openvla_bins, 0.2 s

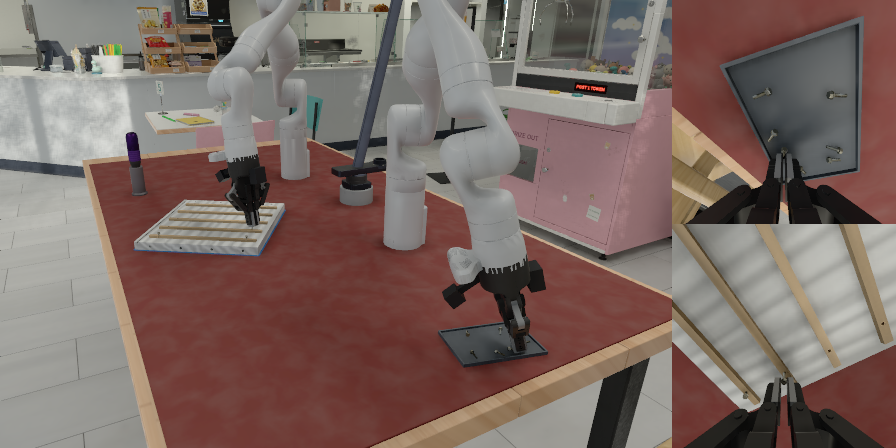R -203 -20 1218, 12 96 26, 61 -28 75, 6. L 289 180 804, 29 90 33, 5 -36 93, 2. Camera 489, 0 -93 -36

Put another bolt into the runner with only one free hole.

128 130 128 128 128 128 0 128 128 128 128 128 128 0
